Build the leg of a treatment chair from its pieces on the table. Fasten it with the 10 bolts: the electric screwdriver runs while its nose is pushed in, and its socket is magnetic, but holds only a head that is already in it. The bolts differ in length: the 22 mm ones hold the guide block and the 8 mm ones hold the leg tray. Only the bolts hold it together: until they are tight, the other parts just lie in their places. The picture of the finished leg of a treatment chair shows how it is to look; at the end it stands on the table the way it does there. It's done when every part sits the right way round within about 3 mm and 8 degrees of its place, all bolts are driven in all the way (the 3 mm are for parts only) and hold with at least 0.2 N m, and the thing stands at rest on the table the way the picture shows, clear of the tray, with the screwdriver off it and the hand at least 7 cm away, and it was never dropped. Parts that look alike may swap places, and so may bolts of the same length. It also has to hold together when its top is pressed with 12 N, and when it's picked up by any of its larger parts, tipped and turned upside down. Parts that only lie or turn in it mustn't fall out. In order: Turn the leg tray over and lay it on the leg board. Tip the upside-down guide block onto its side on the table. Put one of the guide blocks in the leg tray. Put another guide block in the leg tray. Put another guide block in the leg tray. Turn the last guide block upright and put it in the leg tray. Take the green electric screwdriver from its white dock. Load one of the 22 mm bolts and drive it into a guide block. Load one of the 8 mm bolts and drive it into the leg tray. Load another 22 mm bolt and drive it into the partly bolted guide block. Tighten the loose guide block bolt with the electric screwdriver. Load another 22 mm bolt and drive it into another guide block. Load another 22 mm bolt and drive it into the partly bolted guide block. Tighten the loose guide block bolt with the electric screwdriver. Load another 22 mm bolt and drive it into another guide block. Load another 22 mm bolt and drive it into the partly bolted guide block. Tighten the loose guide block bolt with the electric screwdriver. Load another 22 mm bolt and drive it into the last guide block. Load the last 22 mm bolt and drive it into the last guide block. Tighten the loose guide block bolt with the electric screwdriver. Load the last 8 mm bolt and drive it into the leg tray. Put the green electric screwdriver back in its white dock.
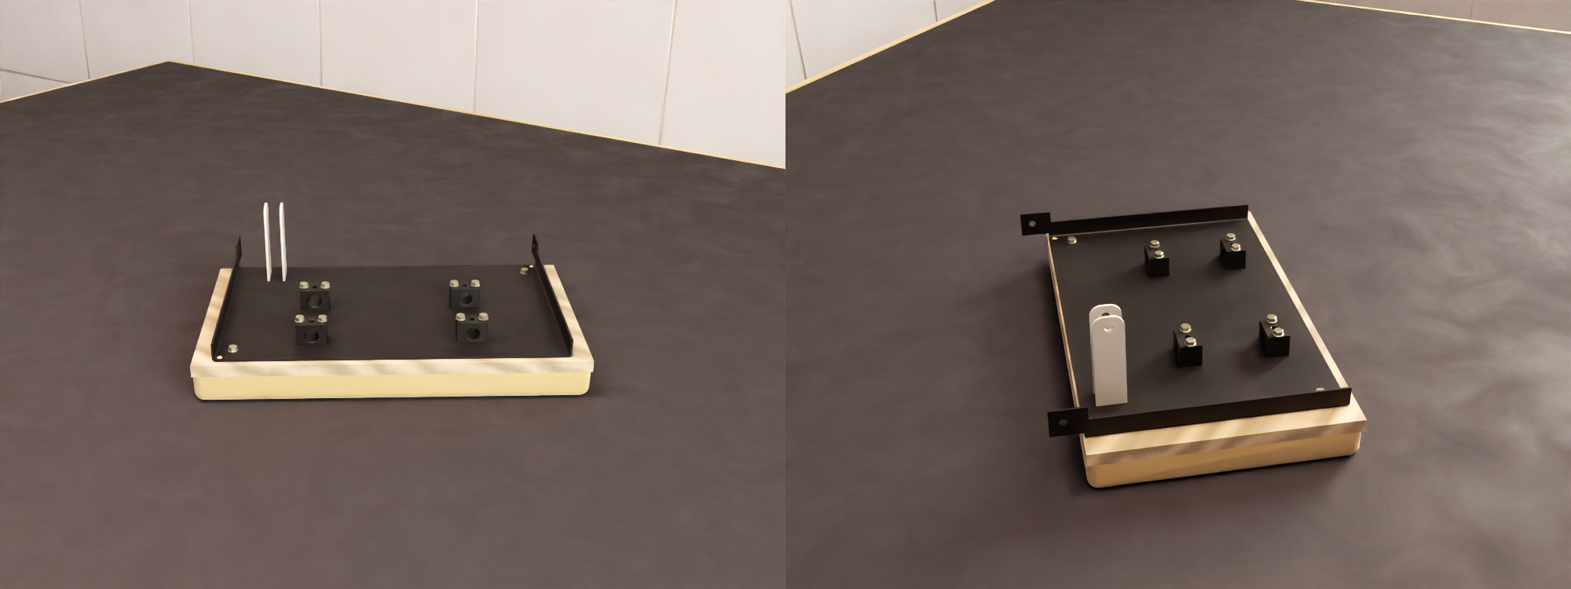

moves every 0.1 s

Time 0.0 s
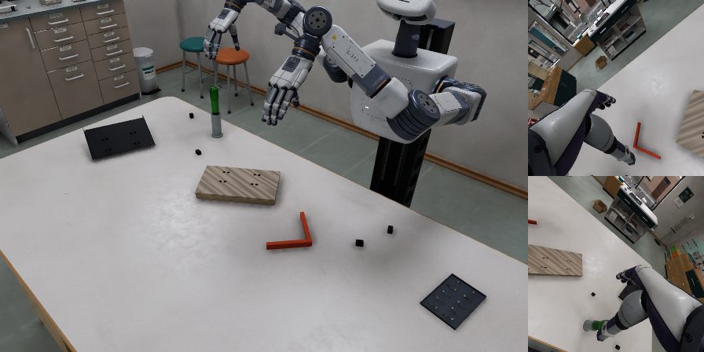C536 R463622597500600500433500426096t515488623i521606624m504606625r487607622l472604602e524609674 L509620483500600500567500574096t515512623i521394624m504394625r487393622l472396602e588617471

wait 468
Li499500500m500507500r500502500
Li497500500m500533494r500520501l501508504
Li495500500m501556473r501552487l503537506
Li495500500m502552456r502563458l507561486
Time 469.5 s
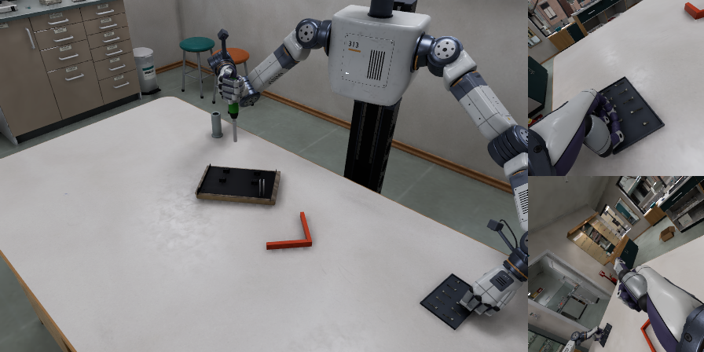C536 R487617512581504441441500419000t554600578i522537569m505534572r489538577l471547579e478670621 L626717409486597520582500557000t518461605i519449607m507456571r490460563l479461557e670651488

Lm500500497r500500497l501499498
Lm500500497r500500497l501499498
Lm500500497r500500497l500500498
L500500500t500496498m500500497l500500498
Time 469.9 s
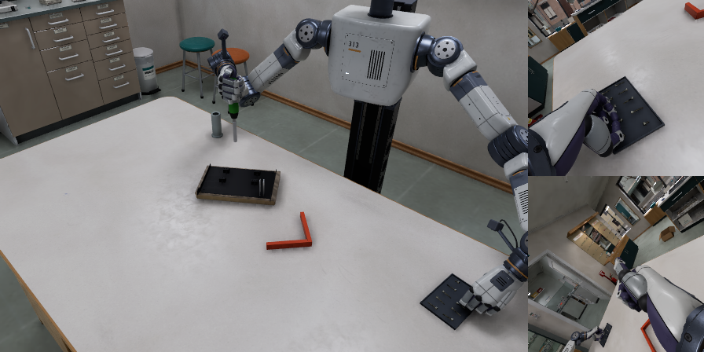C536 R487617512581504441441500419000t554600578i522537569m505534572r489538577l471547579e478670621 L626717409486597520582500557000t518461606i520448607m507456567r491460559l479460554e670651488

L500496500m500500497r500499498l500500498
L500491500m500500497l500499498
L501485500r499499498
L501484500m500499498r499499499
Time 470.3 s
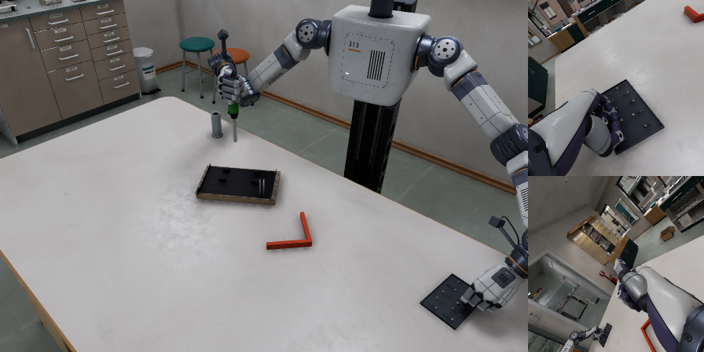C536 R487617512581504441441500419000t554600578i522537569m505534572r489538577l471547579e478670621 L626713409487597520582500557000t518461606i520448608m507456564r490459557l479459552e672650488

L501490500r499499499l500499499
Lr500498499
hold
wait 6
R500500499 L500499501
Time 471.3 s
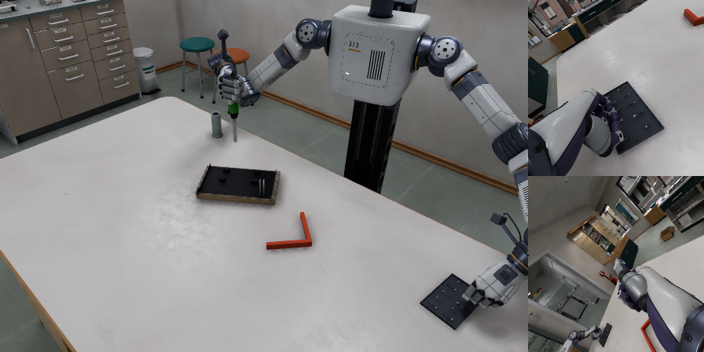C536 R487617512581504441441500419000t554600578i522537569m505534572r489538577l471547579e478670621 L626711409486597520582500557000t518461606i520448608m507455563r490457556l478458551e673649488

R501502496501500498500 L497494503501500502500
R503505491500501496500 L493487505501499503500
R505510484500503492500 L488478508502497504500
R506515477500504488500 L483471511504495505500
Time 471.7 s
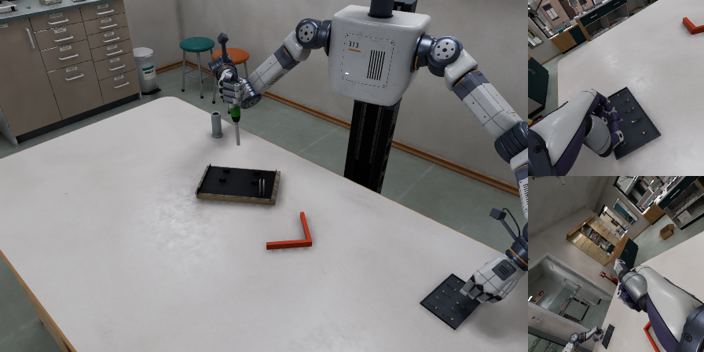C536 R488619508580500440440504420000t554600578i522537569m505534572r489538577l471547579e480672619 L624707411483596521581502559000t518461606i520448608m507455563r490457556l478458551e676649490

R507518470500506484500 L477464515506494508500
R509521465500507482500 L473459518506493509500
R510523462501508481500 L471458519506492510500
R510523461501508480500 L470459520507492510500e517488506
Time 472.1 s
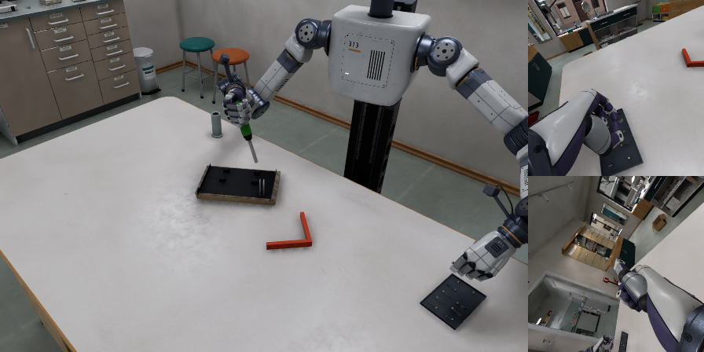C536 R490625497574484435437516424000t554600578i522537569m505534572r489538577l471547579e489679611 L615694417473593525576505565000t518461606i520448608m507455563r490457556l478458551e683646493

R511523461500507480500 L467465522508491511500
R511522462500507480500 L465472524508491511500
R511522463500507481500 L462481526509490512500
R510521464501508481500e543513470 L461488526509490513500
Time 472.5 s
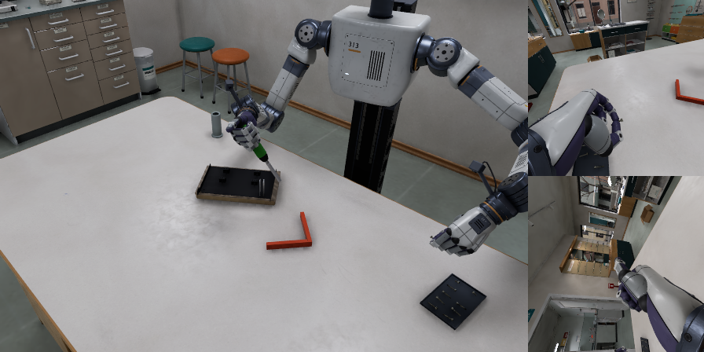C536 R494633482561465429437533430000t554600578i522537569m505534572r489538577l471547579e504687599 L601681426457585530567508574000t518461606i520448608m507455563r490457556l478458551e687643495

R510520466501507482500e533507476 L462493526508490513500t501496499
R509518469501506484500e524503481 L465495524508491512500
R510517474500505487500e519502485 L468496523507491511500
R510515479500504489500e519502487 L469497522507491510500
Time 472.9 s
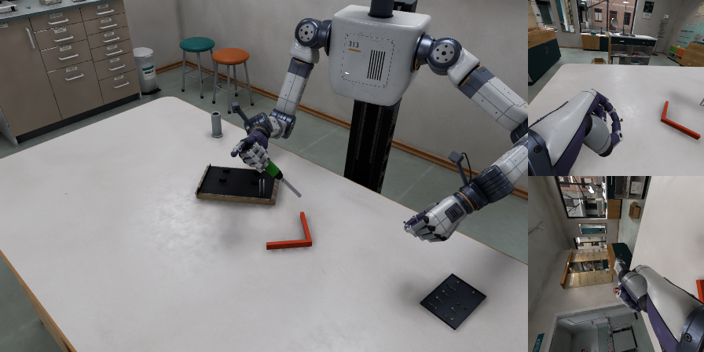C536 R497641467543452424441548436000t554600578i522537569m505534572r489538577l471547579e514689591 L585677436438572532553509584000t518461606i520448608m507455563r490457556l478458551e688645497

R511514483501503491500e517502489 L470498521507492510500
R511512486501503493500e515502491 L471499520507492509500
R510511489501502495500 L471502520506493509500
R510509491500502496500 L473503519505493509500
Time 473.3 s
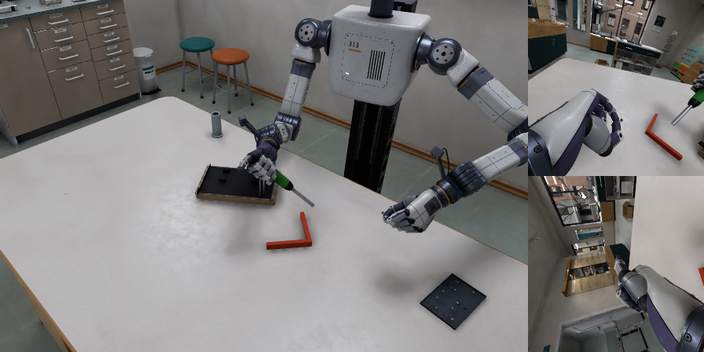C536 R501646462536448422444554438000t554600578i522537569m505534572r489538576l471547579e519690587 L573676444427561530543507590000t518461606i520448608m507455563r490457556l478458551e687648498

R508508494501501497500 L474508518506493509500
R507506497 L476512517506493508500
R505504499 L476518517506493508500
R504503499500500499500 L476520517505493508500
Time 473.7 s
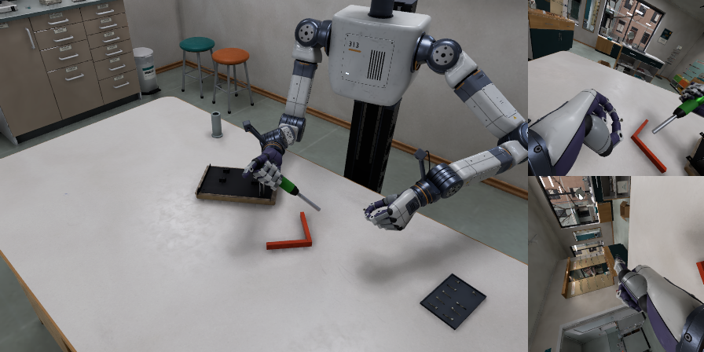C536 R504649460533447422444556438000t554600578i522537569m505534572r489538576l471547579e523691586 L563680451418550528534504594000t518461606i520448608m507455563r490457556l478458551e683657500

L476525518505493508500
L476529517505494507500
L474530517505494507500
L472527516505494507500
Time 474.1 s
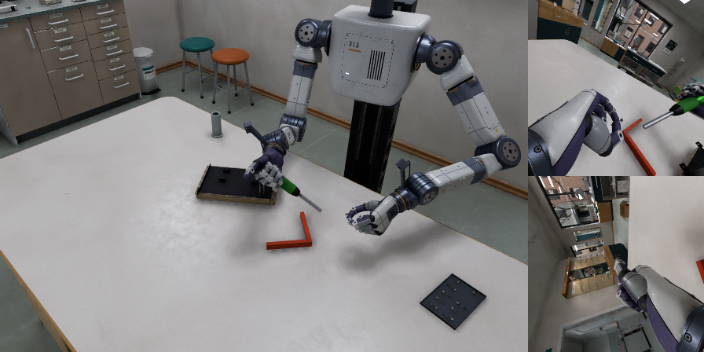C536 R504650460533447422445556438000t554600578i522537569m505534572r489538576l471547579e524691586 L553690457411539524526500597000t518461606i520448608m507455563r490457556l478458551e674673510

L473522515504494506500
L477515512503495505500
L483506508502497503500
R501499500 L489501505
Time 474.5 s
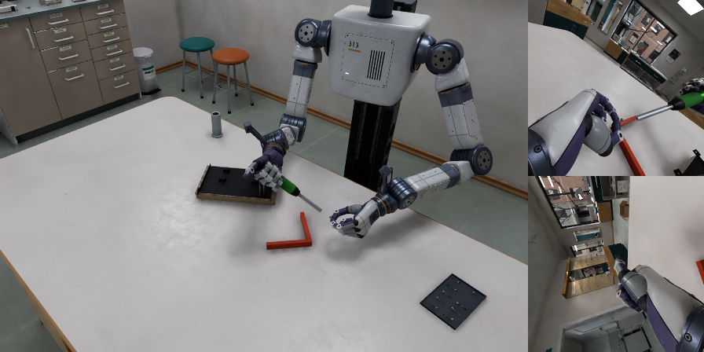C536 R504650460533447422445556438000t554600578i522537569m505534572r489538576l471547579e524691586 L543696462407532520520497598000t518461606i520448608m507455563r490457556l478458551e663684520

L494498502
hold
hold
hold
hold
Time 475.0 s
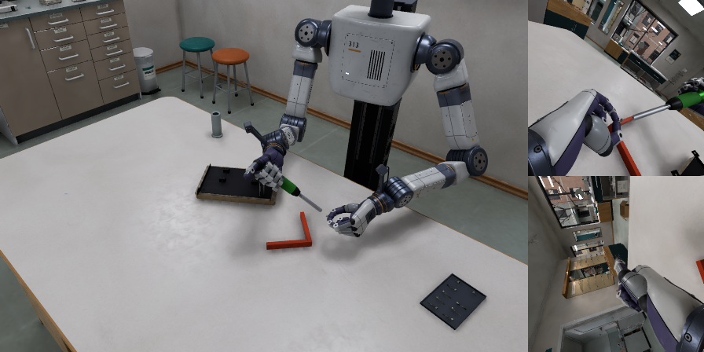C536 R504649460533447422445556438000t554600578i522537569m505534572r489538576l471547579e524691586 L542696463407532519519497598000t518461606i520448608m507455563r490457556l478458551e661685521

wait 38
Lt501496498
hold
hold
hold
hold
hold
hold
hold
hold
hold
hold
hold
hold
hold
hold
hold
hold
hold
hold
hold
hold
hold
hold
hold
hold
hold
hold
hold
hold
hold
hold
L500500501502500497500
L500498501505501491500
L499497502508503487500
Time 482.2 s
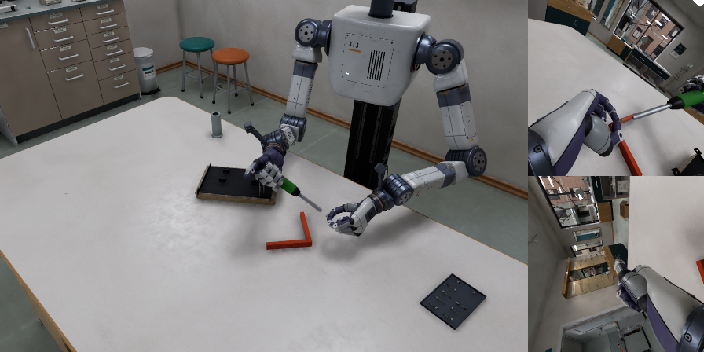C536 R504649460533447422445556438000t554600578i522537569m505534572r489538576l471547579e524691586 L542696463410537522520492598000t518461606i520448608m507455563r490457556l478458551e660685521

L499496502509503485500
L500497501509503484500
L500496501509503484500
L500496501509504484500
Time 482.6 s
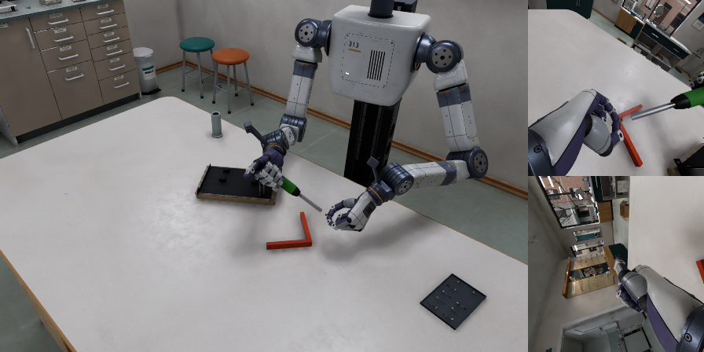C536 R504649460533447422445556438000t554600578i522537569m505534572r489538576l471547579e524691586 L542695464419550529520478595000t518461606i520448608m507455563r490457556l478458551e657682514

L499497502509504484500
L499497501507503488500
L500499501503501493500
hold
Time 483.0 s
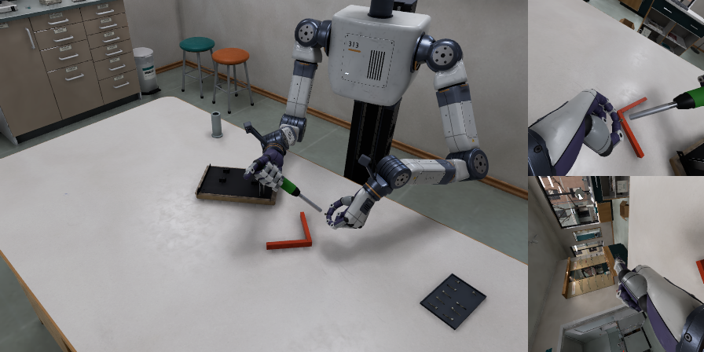C536 R504650460533447422445556438000t554600578i522537569m505534572r489538576l471547579e524691586 L542695464429560537519466592000t518461606i520448608m507455563r490457556l478458551e653679507

hold
L500499500
hold
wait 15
L498499500501501500500
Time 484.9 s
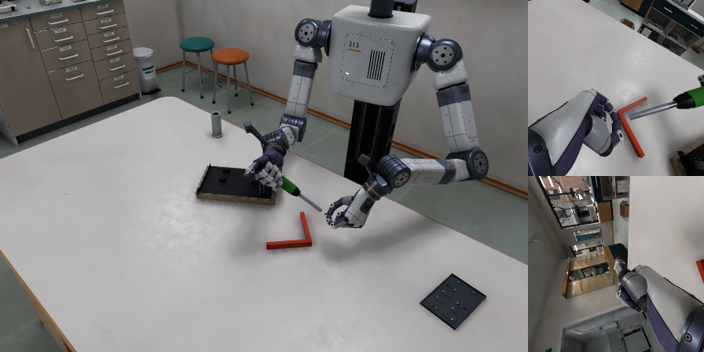C536 R504650460533447422445556438000t554600578i522537569m505534572r489538576l471547579e524691586 L542695464429560537519466592000t518461606i520448608m507455563r490457556l478458551e653679507

L495497500502502500500
L493495501503502500500
L494495501
L496496501
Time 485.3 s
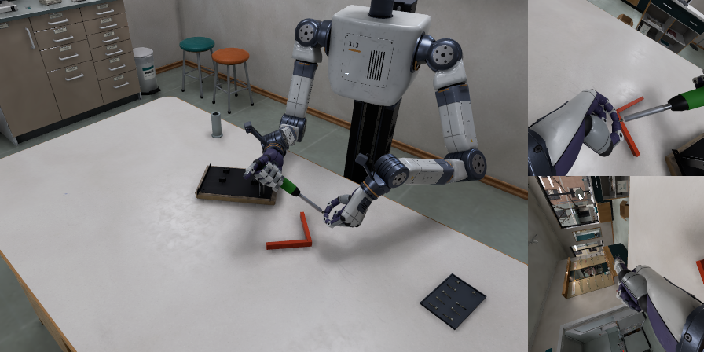C536 R504650460533447422445556438000t554600578i522537569m505534572r489538576l471547579e524691586 L540693465430559540521463591000t518461606i520448608m507455563r490457556l478458551e651678505

L497497501
L498497501
hold
L500499501499501501500
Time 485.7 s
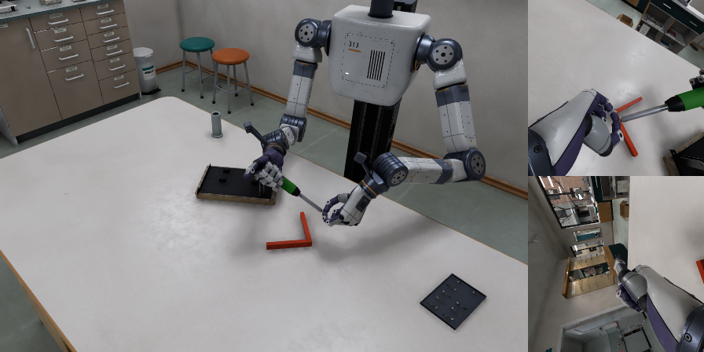C536 R504650460533447422445556438000t554600578i522537569m505534572r489538576l471547579e524691586 L539692465430559540521463591000t518461606i520448608m507455563r490457556l478458551e650678505

L500499501498502501500
L500500501497504502500
L499500499495506504500
L499500498495508505500
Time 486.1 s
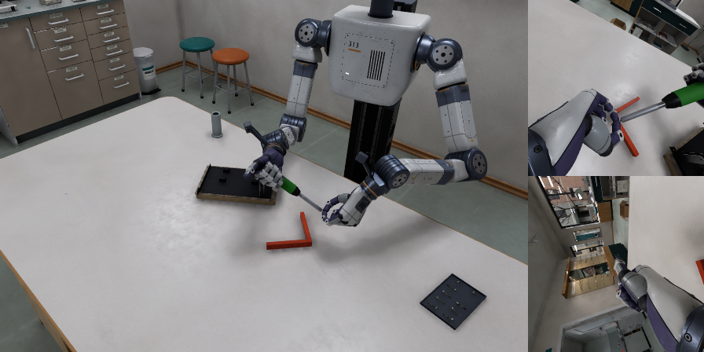C536 R504650460533447422445556438000t554600578i522537569m505534572r489538576l471547579e524691586 L539692465430558541528469591000t518461606i520448608m507455563r490457556l478458551e651678505

L499500498495508504500
L499500498496506503500
hold
hold
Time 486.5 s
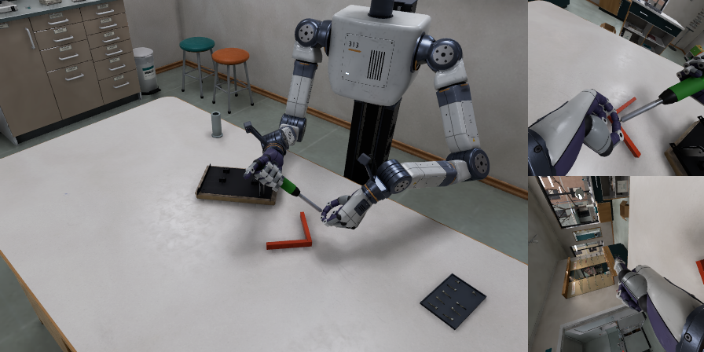C536 R504649460533447422445556438000t554600578i522536569m505534572r489538576l471547579e524691586 L539692464431558544535474590000t518461606i520448608m507455563r490457556l478458551e652677504

L501500500
L502501500
L503502500
L504503500
L505503499
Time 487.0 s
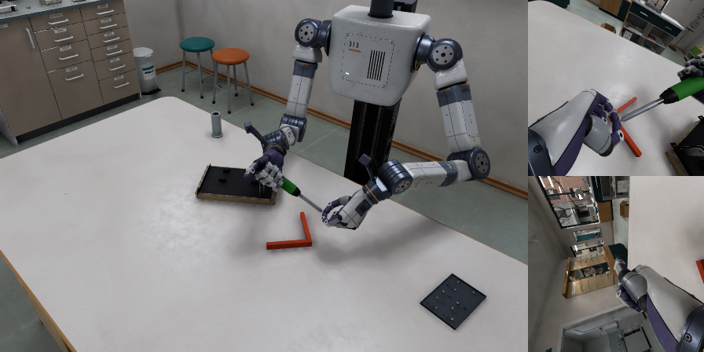C536 R504650460533447422445556438000t554600578i522536569m505534572r489538576l471547579e524691586 L539693464431558544535474590000t519461606i520448608m507455563r490457556l478458551e653677504

Lt500496497
L502502500i500504498
hold
hold
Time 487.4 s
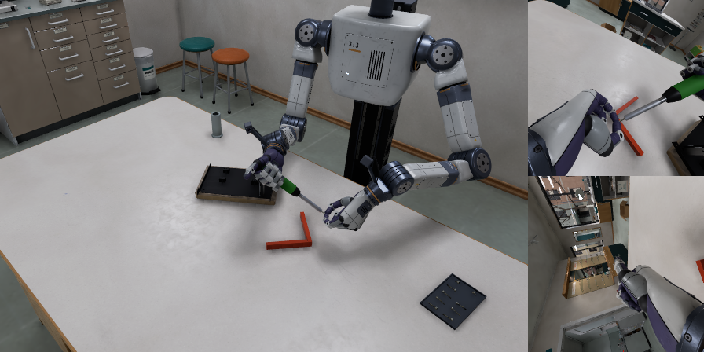C536 R504650460533447422445556438000t554600578i522536569m505534572r489538576l471547579e524691586 L540694464431558544535474590000t519461606i519448608m507455563r490457556l478458551e654677505

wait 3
Lt500496498i500503499
Lt500499499i500501499
Lt500501500i500499500
Lt500503500i500497500
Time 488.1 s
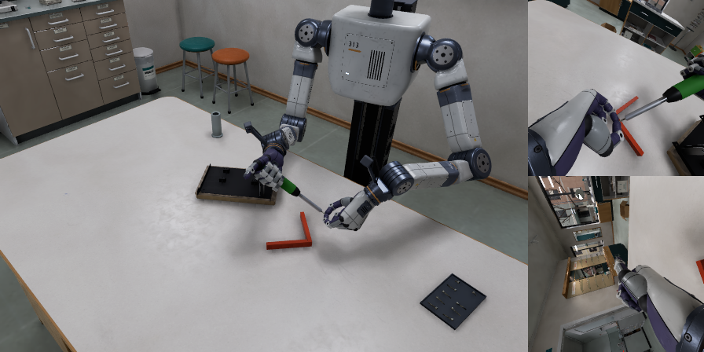C536 R504650460533447422445556438000t554600578i522536569m505534572r489538576l471547579e524691586 L540694464431558544535474590000t519462606i519448608m507455563r490457556l478458551e654677505

Lt500506501i499495500
Lt500507501i499491500m500500502r500500503l500501501
Lt499504500m500501506r500501504l501502505
Lm500499507r500504505l500502504
